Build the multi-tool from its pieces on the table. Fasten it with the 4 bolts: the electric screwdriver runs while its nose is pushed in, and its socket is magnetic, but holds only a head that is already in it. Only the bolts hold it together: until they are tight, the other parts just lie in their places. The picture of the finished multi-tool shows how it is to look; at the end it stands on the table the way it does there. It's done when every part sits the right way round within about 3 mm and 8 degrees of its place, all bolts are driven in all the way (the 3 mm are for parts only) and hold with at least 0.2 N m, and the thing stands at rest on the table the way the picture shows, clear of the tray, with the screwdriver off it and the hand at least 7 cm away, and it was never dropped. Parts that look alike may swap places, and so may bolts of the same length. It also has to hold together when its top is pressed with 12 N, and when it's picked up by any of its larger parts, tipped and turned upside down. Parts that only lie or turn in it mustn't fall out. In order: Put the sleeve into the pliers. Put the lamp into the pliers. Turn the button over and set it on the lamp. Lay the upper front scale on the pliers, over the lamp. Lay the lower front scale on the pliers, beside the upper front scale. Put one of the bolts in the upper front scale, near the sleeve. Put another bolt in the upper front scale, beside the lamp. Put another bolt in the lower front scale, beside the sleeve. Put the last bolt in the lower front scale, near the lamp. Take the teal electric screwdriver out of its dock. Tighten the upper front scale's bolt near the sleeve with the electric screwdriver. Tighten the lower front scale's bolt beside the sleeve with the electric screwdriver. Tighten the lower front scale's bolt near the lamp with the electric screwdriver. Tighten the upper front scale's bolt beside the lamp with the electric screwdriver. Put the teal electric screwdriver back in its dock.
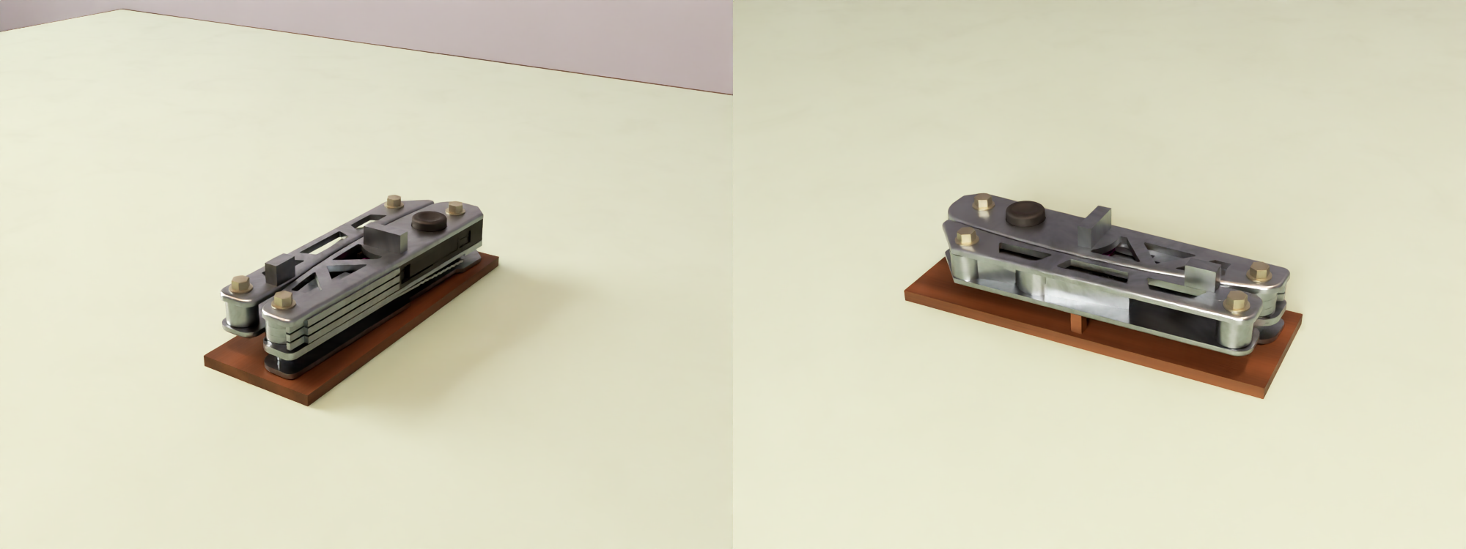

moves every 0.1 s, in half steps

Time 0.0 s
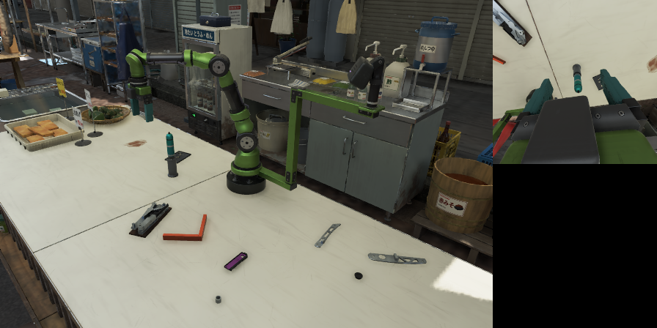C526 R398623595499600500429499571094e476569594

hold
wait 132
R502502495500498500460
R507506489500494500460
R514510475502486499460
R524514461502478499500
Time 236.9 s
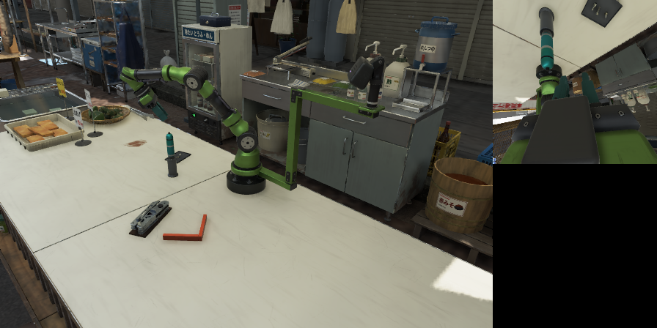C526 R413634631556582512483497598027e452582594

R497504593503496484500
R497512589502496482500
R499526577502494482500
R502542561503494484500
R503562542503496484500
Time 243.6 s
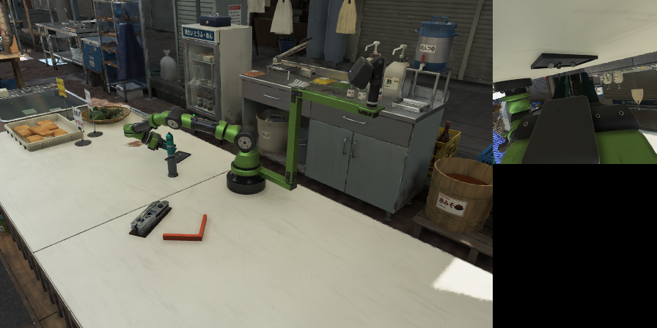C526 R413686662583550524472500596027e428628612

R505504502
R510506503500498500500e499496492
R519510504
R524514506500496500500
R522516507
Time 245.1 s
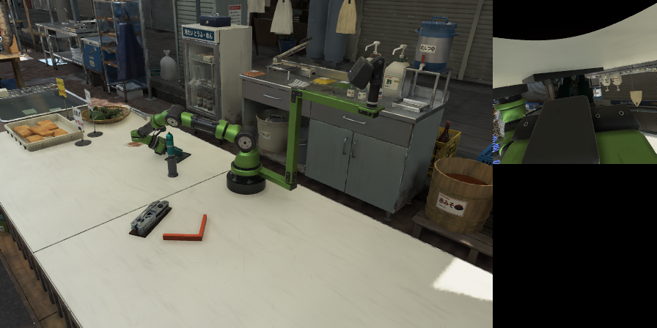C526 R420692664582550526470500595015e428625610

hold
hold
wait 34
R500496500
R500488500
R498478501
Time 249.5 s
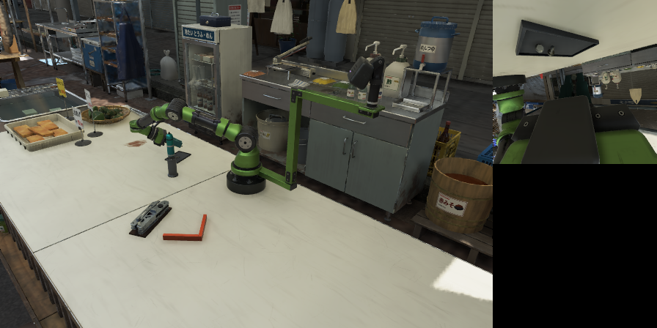C526 R420679664582551526470500595011e430617608

R489454483499494503500
R481466473497490508500
R472478453496484512500
R461490436493480515500
R458498424492476518500
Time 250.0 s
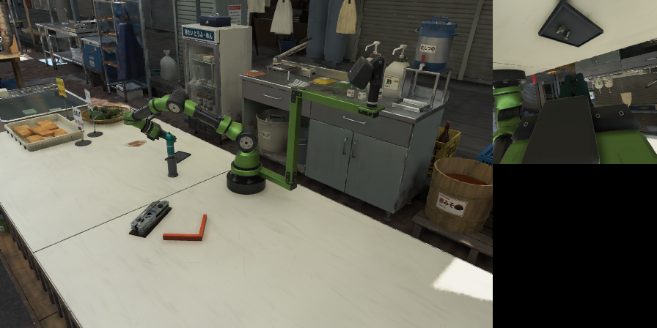C526 R414671654574559534458500591011e433606600

R461502414490474519500
R466504410488474519500
R472506408486474520500
R475508407486474518500
R480508407485474516500
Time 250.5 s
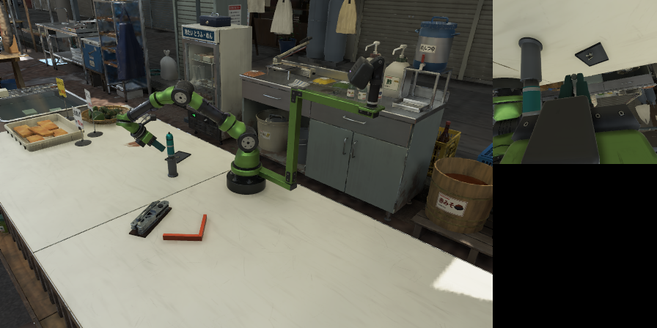C526 R405672629551575542437500577011e442593588

R485506409485474516500
R489504410485476516500
R494502404484476515500
R498502398483474513500
R502502397482474513500
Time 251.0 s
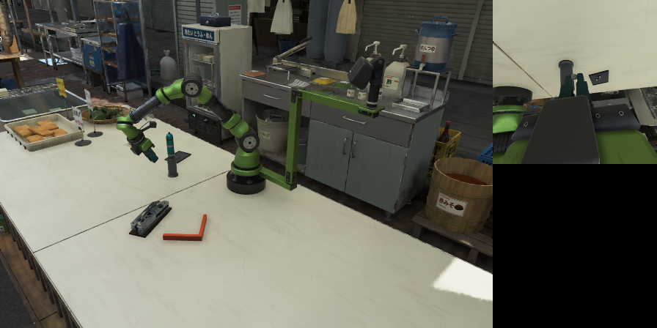C526 R402673602529587540419500559011e452584581

R506502397479474512500
R513500399479472512500
R522500404480472510500
R529498406480474510500
R534498404478474508500
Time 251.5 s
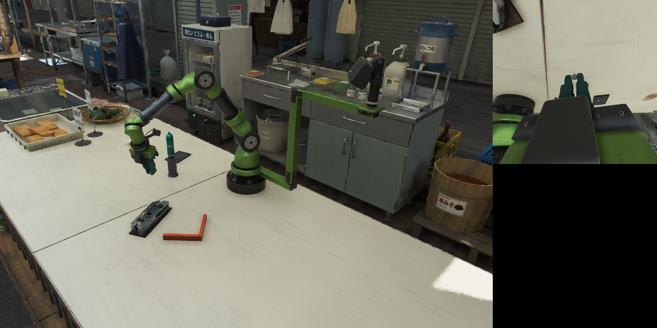C526 R407673574510596527407499536011e464576578

R539500404477474507500
R542502407479474506500
R547502414478474504500
R546502425480476503500
R540508442484480502500
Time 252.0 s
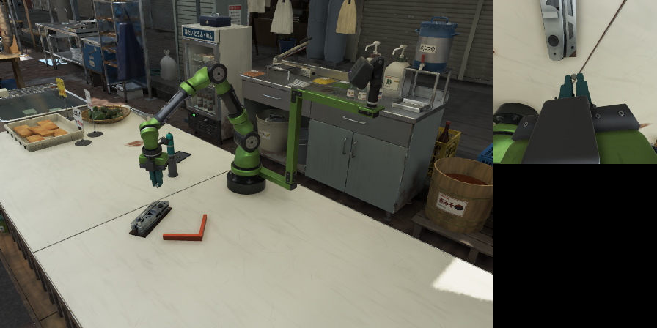C526 R419674549500600508401499512011e473572578

R533516458487484501500
R522522473490490502500
R511524485494496500500
R504520494
R499514498
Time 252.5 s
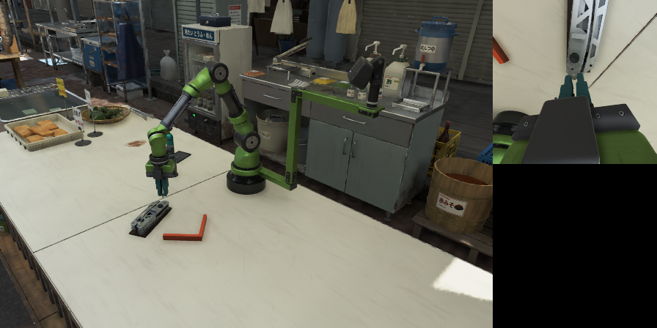C526 R425679543499600501400499504011e473572578

hold
R500502500
hold
R500500500500498500500
hold
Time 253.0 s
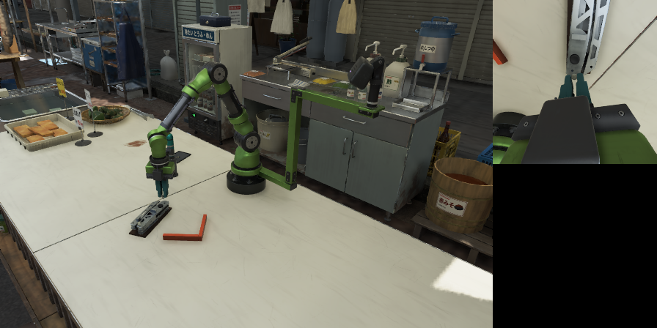C526 R425680542499600501400499504011e472572577

hold
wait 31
R503504501
R505508502
R505510502
R504510500
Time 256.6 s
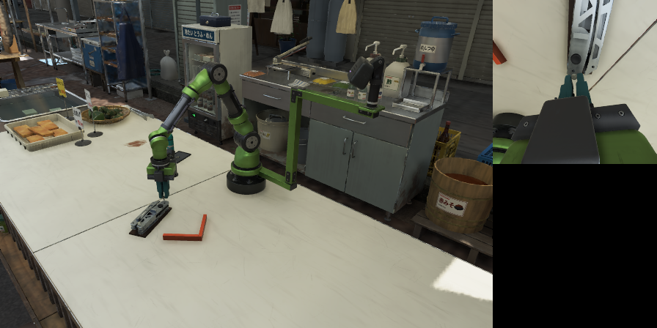C526 R425682543499600501400499503011e472572577

R502508499
R497508499
R498506501
R500504500
R499504498
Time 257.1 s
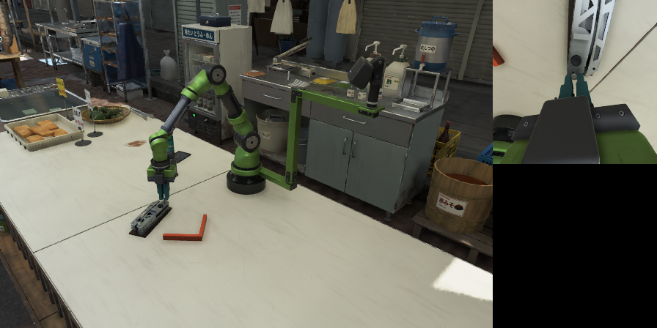C526 R425684543499600501400499504011e471573577

hold
R501502497
hold
R501502497
R499502498
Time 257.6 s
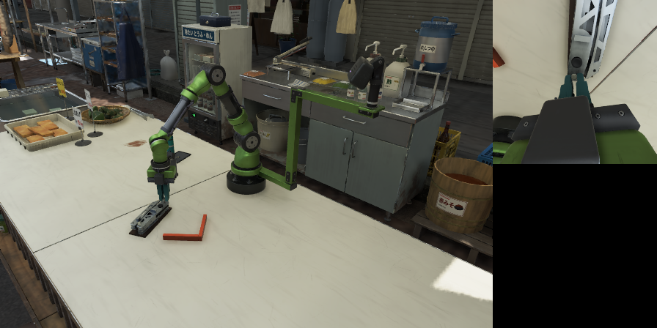C526 R426684542499600501400499503011e471573576

R496504501
R495504504498500501500
R497504503496500501500
R500504500496500501500
R500502500496500500500
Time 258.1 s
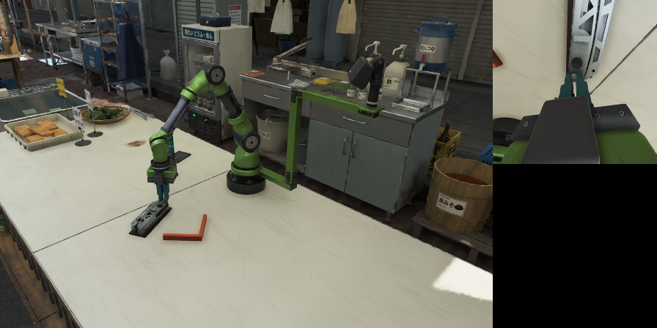C526 R425685542499600498400499503011e470573577

R499504498492500501500
R499504498487500501500
R500506500483500500500
R501506502481500501500
R501506502485500501500
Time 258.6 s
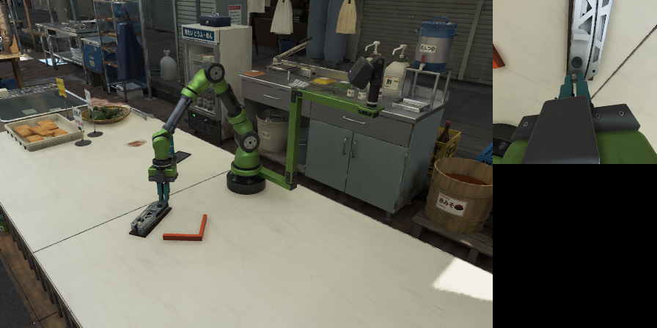C526 R425686543499599484400499504011e470573581

R501502502490500502500
hold
hold
hold
hold
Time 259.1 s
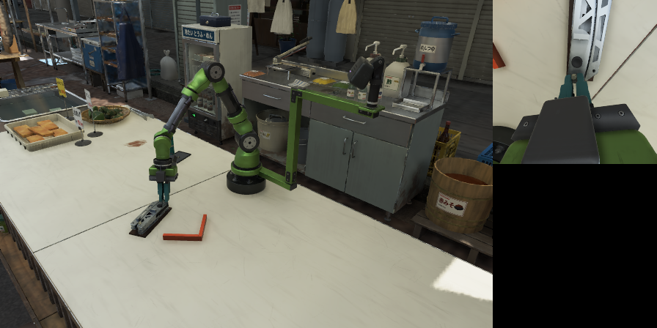C526 R425686543498598481400499504011e470572583

hold
R500500500499500498515
R500500500499500498508
R500500500500500500500
hold
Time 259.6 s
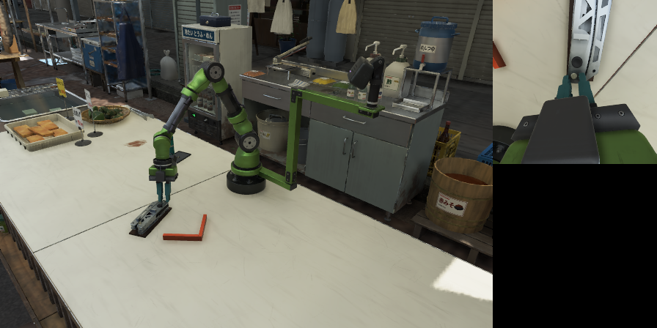C526 R425686543499598481400499504019e469572583

hold
hold
hold
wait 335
R500498500
R500494500
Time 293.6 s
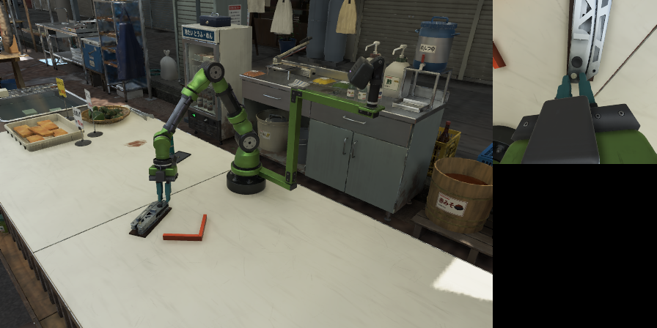C526 R425686543499598481400499504019e470572583

R498488501
R498478501500502500500
R497468503500506500509
R492458514504516499500
R486450525508528499500
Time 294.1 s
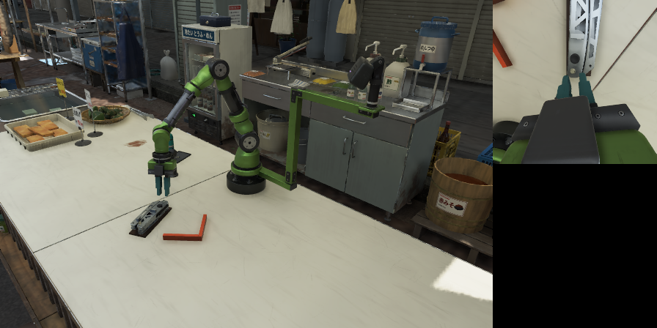C526 R424679544498598482401500510019e475570585

R480444538510544498500
R474442550513558495500
R473446559514568492500
R475446563515576490500
R474446567514578486500
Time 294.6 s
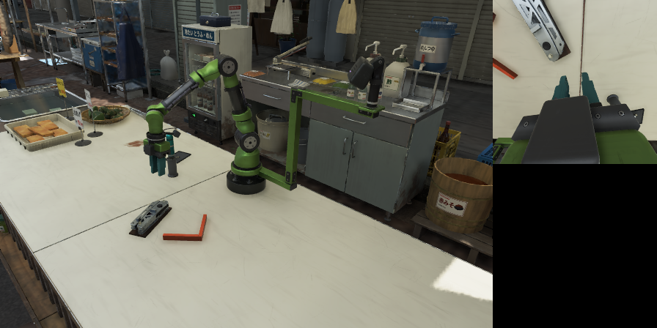C526 R417663559497600496422500563028e482568587

R474446567511578485500
R481444567511578485500
R489442566509578484500
R491444566504578481500
R488448564501578480500
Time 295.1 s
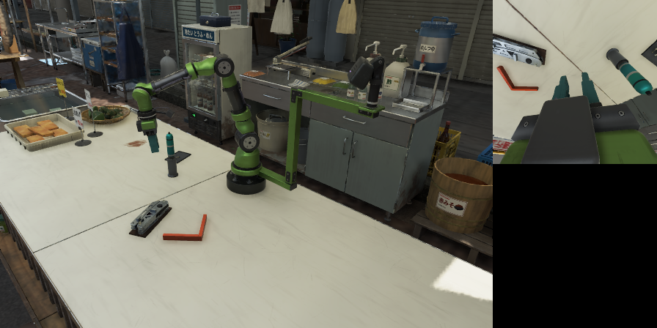C526 R413647577513599501487501599028e479568588

R492454565499578481500
R498462567497578482500
R499470571496578482500
R498480574492576484500
R500492573488574485500
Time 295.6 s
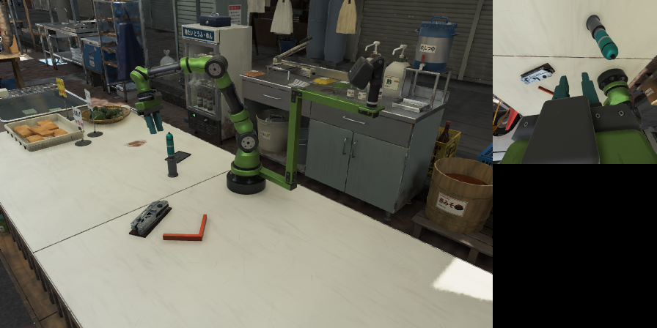C526 R411637597524595482559501581028e473570593

R503500576487572488500
R508502578486574490500
R513502579484576491500
R515500580483576494500
R515500580484578497500
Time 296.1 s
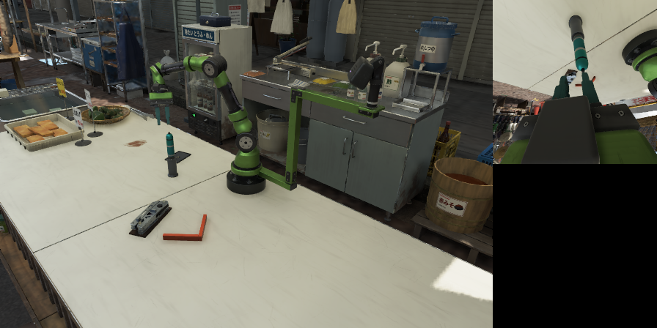C526 R414637618509588454598501521028e471571601

R518510575483578500500e505498513
R517522566482578503500
R509538557482578504500
R504550550486578508500e503498501
R502566540486576509500
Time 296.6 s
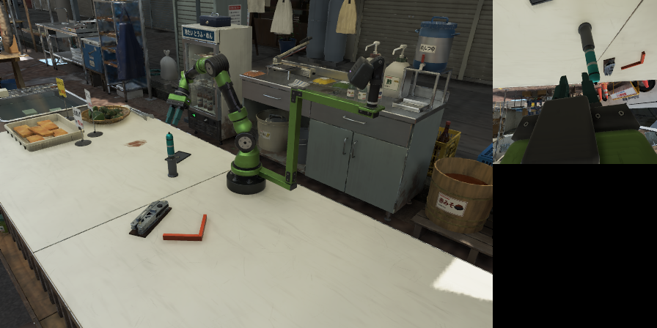C526 R417645636467579448585501447028e472571603

R505576535488578513500
R505578535489578515500
R507578536491578516500
R512576538494578517500
R516574537497576516500
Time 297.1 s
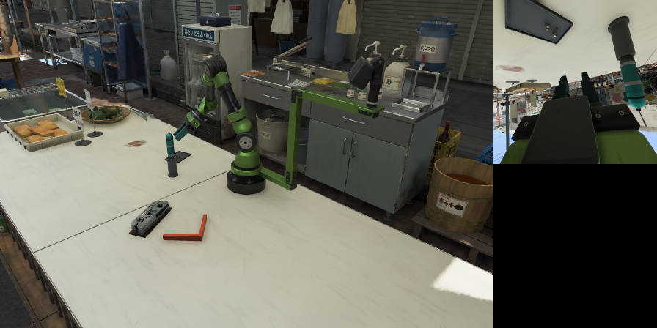C526 R418666646428566481526500403028e469572604

R513572536499570515500
R509568531501560515500
R507556525502544510500
R506542515502528506500
R503526507501516504500
